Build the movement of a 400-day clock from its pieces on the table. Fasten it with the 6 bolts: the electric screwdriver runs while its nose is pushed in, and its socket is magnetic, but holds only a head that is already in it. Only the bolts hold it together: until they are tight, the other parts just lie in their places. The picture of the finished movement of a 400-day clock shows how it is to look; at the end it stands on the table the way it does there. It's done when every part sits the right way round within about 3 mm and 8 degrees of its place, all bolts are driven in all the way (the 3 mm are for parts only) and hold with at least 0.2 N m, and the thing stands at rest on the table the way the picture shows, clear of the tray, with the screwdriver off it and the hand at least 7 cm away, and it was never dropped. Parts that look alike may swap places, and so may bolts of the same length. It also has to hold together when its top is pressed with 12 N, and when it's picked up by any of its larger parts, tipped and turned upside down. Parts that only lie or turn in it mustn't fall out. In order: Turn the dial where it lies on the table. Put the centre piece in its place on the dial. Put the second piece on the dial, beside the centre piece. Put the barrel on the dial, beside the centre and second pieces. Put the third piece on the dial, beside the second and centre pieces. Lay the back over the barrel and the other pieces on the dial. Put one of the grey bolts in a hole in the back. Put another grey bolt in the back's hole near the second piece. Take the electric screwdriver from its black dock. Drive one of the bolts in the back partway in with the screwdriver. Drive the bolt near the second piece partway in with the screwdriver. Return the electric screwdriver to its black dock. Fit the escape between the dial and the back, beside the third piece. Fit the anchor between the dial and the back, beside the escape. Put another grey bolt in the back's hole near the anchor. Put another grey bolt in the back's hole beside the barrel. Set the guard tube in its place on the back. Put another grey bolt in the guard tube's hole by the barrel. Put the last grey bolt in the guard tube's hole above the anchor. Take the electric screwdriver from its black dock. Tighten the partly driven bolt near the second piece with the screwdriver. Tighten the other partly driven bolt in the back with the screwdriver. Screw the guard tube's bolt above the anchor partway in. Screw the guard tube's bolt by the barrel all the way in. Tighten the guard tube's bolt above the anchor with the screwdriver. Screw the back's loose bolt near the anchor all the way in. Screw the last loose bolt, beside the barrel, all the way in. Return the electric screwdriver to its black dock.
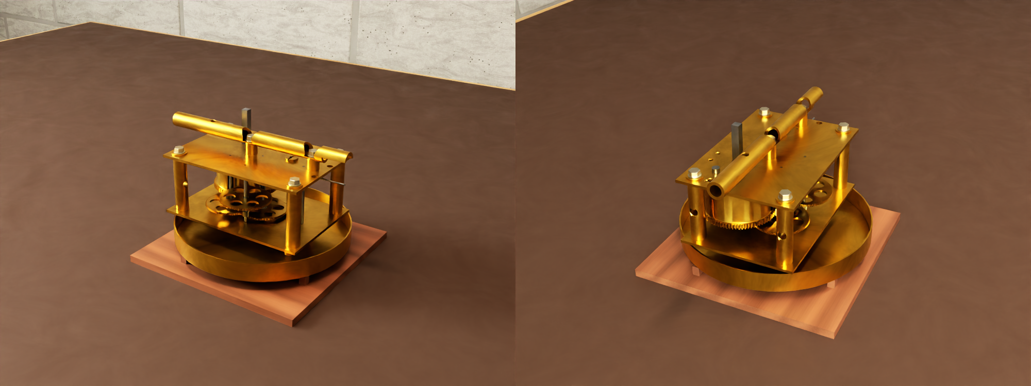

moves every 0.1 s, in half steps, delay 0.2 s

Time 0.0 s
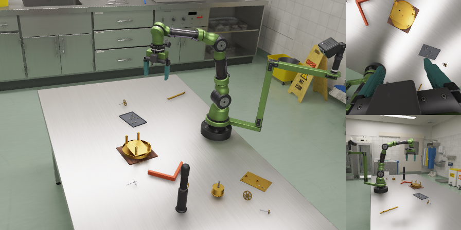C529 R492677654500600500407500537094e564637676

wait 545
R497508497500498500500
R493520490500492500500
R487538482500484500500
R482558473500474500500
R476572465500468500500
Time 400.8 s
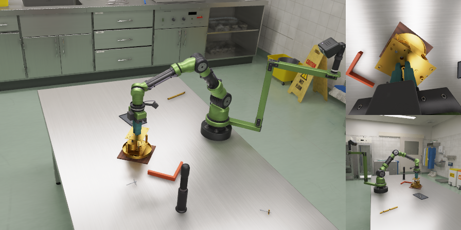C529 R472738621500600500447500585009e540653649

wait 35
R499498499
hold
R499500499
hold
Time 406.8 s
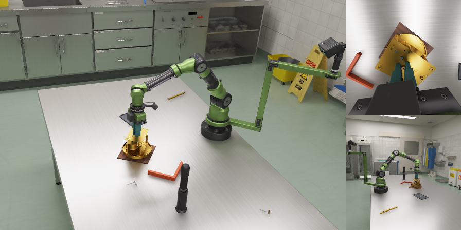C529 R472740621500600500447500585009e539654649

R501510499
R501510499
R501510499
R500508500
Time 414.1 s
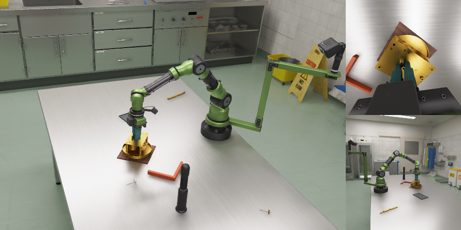C529 R472745621500600500447500585009e538656647

hold
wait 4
R501500499
hold
hold
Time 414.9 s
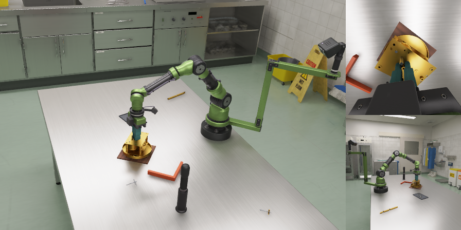C529 R472745621500600500447500585009e538656647

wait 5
R501498501
hold
R501498501
hold
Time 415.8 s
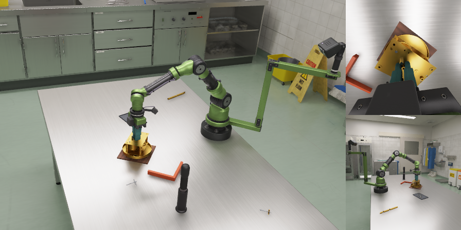C529 R472745621500600500447500585009e538656647

hold
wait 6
R499500499
hold
hold
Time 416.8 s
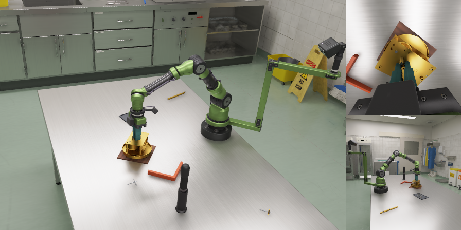C529 R472745621500600500447500585009e538655648

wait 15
R500500500
R500502500
hold
R500502500
hold
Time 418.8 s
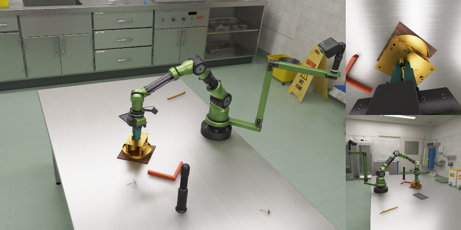C529 R472745621500600500447500585009e538656647

hold
hold
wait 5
R500500500
hold
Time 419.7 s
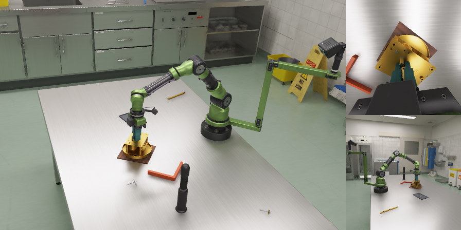C529 R472746621500600500447500585009e537656647

hold
R500502500
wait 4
Re496498507
hold
hold
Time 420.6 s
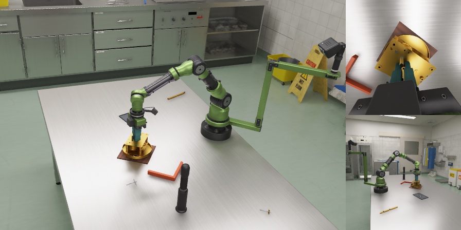C529 R472746621500600500447500585009e537656647

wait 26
R500500500500500500514
R500500500500500500511
hold
hold
hold
hold
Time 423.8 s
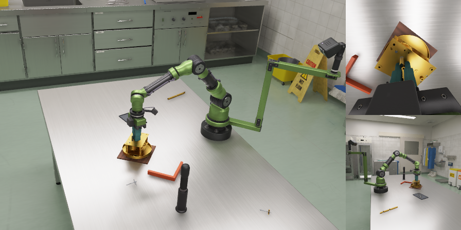C529 R472746621500600500447500585010e537656648

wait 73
R500498500
R501486501
R501472501
R500464503
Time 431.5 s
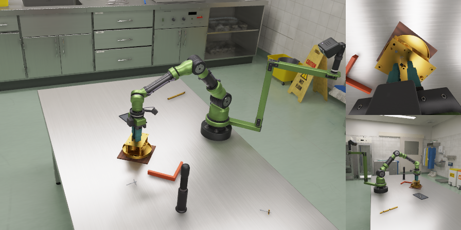C529 R472746621500600500447500585020e537656648

R497464508
R493468524500506500500
R484478544500514500500
R473496564500520500500
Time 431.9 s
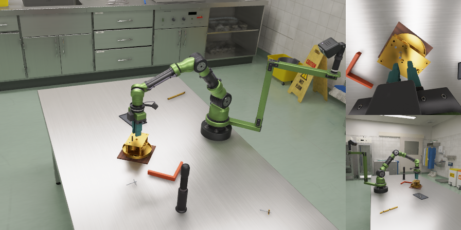C529 R472738623500600500447500585020e539653650

R466512579500524500500
R467520586500526500500
R471520588500526500494
R474520590500526500500
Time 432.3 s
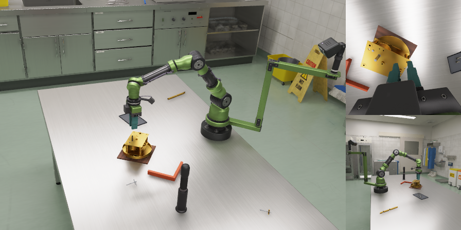C529 R466738638500600500461500592020e537653654

R476522592500526500500
R479522595500526500504
R481522595500526500500
R483520596501526501500
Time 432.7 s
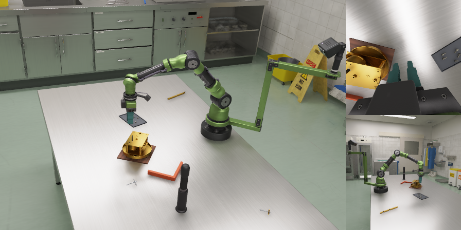C529 R460743657500600499480501598016e532654659

R481518595500528500500
R483518593500528500500
R486516593500526500500
R490518592500524500500e473522518
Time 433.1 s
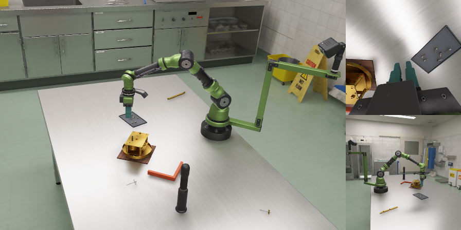C529 R456747678500600499501501600014e526657666

R493524586501524501500e470530504
R494532574501522501500
R496536555500516500500e472534503
R497536531500508500500
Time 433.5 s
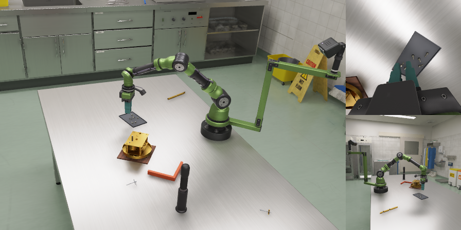C529 R454752698500600500519500598014e520662670

R499530507
R500516500
R501506499
hold
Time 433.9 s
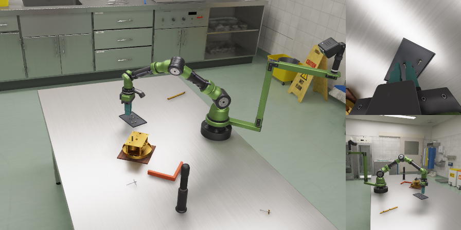C529 R453759703500600500525501597014e515668671

R500500500
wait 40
R500506500500496500500
R499518501500488500500e493512493
R500524500500486500500
R499524499500492500500e490518487
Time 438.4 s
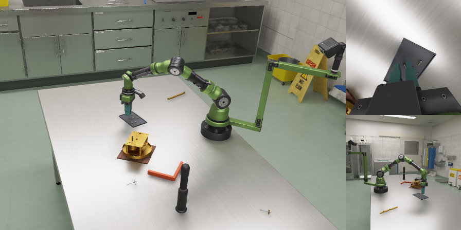C529 R453760703500600500523500597014e515668671

R500522500
R500518500500498500500
R500512500
hold
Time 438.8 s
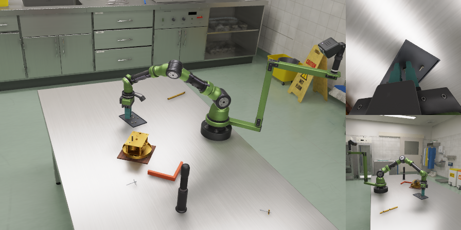C529 R453765703500600500517500599014e513672669

hold
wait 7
R501500501
hold
hold
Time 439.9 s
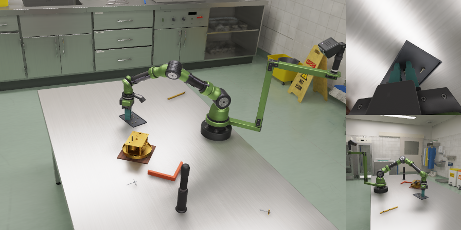C529 R453766703500600500516500599014e513672669

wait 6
R500502500
hold
hold
R500502500
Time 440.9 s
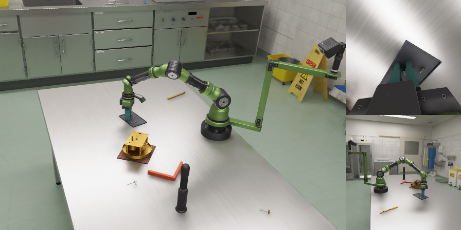C529 R453767703500600500516500599014e513672669

hold
hold
hold
R500502500
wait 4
Re504490518
hold
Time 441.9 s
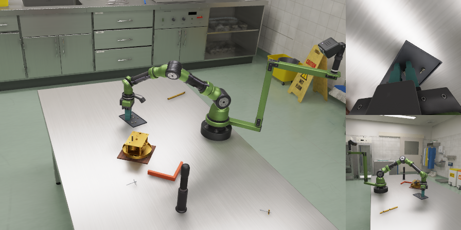C529 R453767703500600500516500599014e512673669

R500502500500500500497
hold
hold
hold
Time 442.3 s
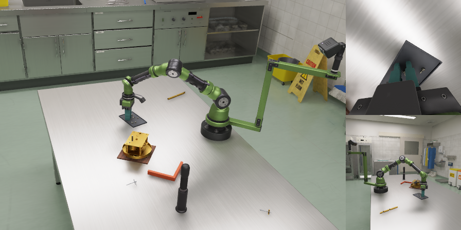C529 R453767703500600500516500599014e513671671

R500500500500500500497
hold
R500502500500500500497
hold
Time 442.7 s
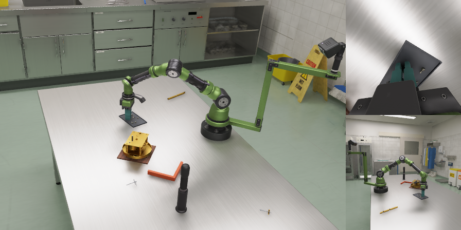C529 R454767703500600500516500599009e513671671

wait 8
R499498501
R499494501
R499486501e503498489
R500474500
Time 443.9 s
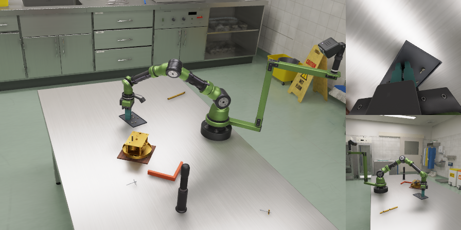C529 R453767704500600500516500599008e513671671

R500470500
R500474500
R500482500
hold
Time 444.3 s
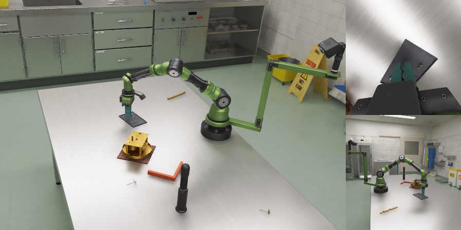C529 R453761704500600500516500599008e514670670

R500498500
hold
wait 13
R500498506503500503500
R500494517510500504500
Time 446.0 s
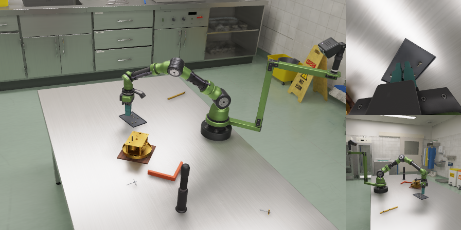C529 R453760704500600500516500599008e515669670

R496490533520498509500
R489484551532494518500e513494465
R483480559540492526500
R476476552540488531500
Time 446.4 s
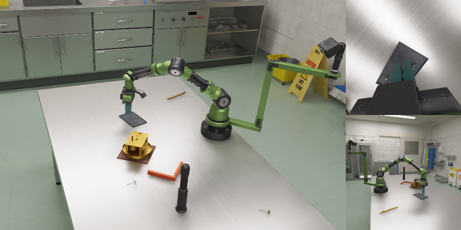C529 R453758709494599511515490598008e516668668

R467472538537482537500
R459470515530476541500
R453472490521472544500
R452474466511468542500
